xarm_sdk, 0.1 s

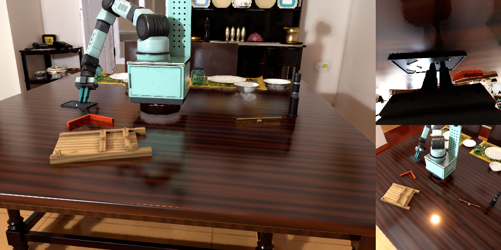R -12 -399 21, 64 5 -77, -7 100 0, 12. Camera 1436 313 429, -94 -12 -33, -13 99 1
arm.set_servo_cartesian([-11.8, -399.1, 21.2, 179.8, 39.8, -175.9])
arm.set_gripper_position(108)

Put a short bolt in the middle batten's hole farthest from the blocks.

arm.set_servo_cartesian([-11.3, -398.8, 21.2, 179.8, 39.7, -175.9])
arm.set_gripper_position(0)
